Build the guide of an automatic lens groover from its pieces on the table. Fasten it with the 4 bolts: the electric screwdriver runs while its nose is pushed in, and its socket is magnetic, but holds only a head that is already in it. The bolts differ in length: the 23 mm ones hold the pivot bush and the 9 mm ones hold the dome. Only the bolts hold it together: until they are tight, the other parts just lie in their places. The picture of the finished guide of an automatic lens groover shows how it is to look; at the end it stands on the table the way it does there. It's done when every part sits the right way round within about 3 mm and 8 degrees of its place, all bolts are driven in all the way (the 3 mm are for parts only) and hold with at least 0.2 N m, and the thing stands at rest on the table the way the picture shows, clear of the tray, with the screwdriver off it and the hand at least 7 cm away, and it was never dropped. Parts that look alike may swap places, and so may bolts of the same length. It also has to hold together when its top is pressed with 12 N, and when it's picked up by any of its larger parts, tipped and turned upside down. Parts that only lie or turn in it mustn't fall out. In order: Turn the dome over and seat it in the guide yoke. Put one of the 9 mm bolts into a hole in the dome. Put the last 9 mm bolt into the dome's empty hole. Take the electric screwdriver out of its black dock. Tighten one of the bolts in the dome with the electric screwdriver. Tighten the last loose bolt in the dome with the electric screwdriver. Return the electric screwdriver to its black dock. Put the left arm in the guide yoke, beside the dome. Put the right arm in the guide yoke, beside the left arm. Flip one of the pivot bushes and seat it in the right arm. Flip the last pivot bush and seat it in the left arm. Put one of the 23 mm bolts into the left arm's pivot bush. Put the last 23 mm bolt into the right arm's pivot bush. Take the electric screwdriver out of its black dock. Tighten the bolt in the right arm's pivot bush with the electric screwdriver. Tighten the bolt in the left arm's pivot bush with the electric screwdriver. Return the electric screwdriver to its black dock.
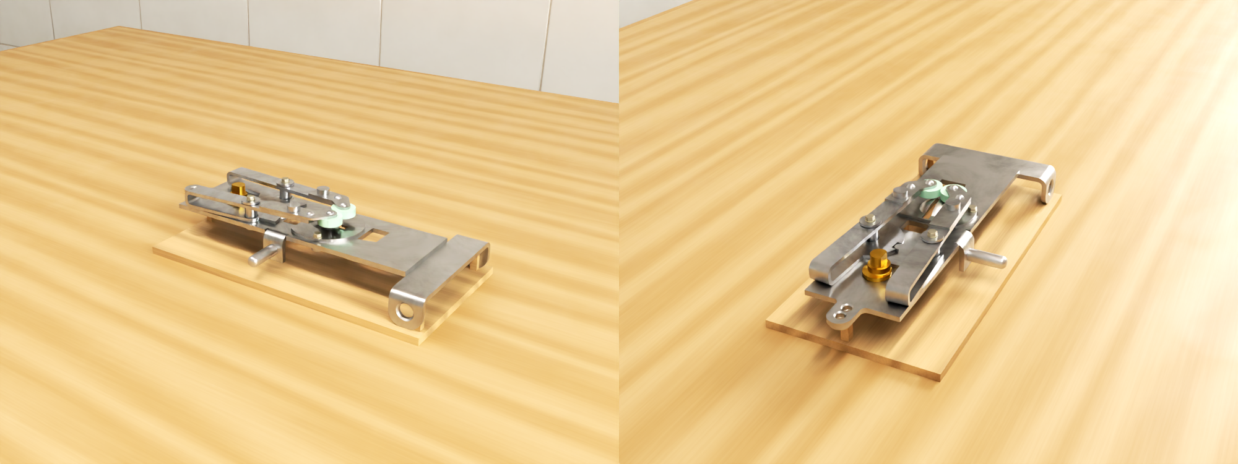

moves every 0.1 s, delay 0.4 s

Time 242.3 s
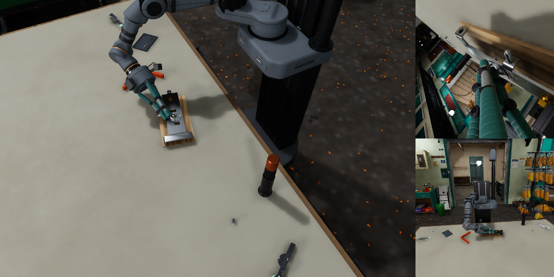C555 R457745453559545433472590535009e449666513

hold
hold
R500500501499500500500
R500501501498500499500
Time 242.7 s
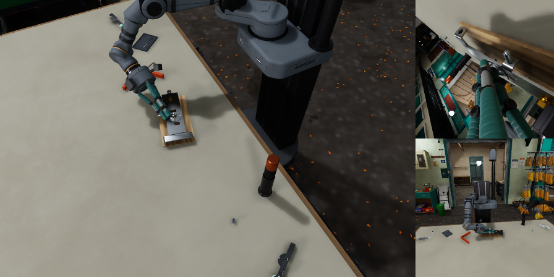C555 R457745453559545433472590535009e449666514

R500501501496500497500
R499501501495500495500
R499501501494500494500
R499501501493500494500
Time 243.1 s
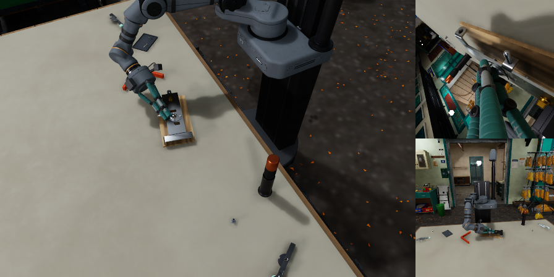C555 R457745453559544432472590534009e448666514

R499502502492500494500
R499502502492500493500
R499502501492500493500
R499502501493501494500
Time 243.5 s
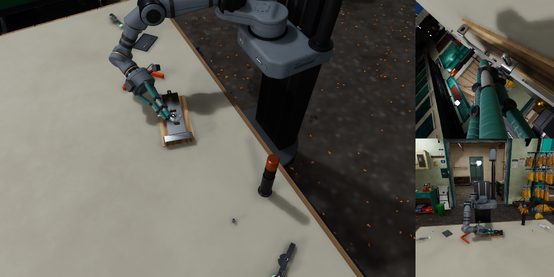C555 R456745453562535429478594527009e447674515

R499501501495501496500
R499501501497500498500
R500501501498500499500
hold
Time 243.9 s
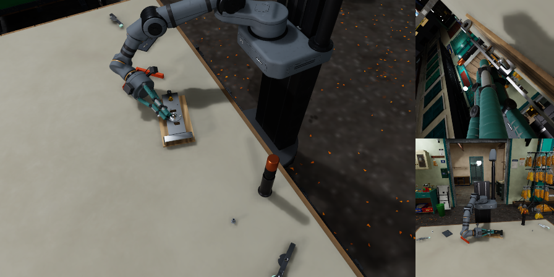C555 R456746454565517426490599514009e447688517

hold
hold
hold
hold
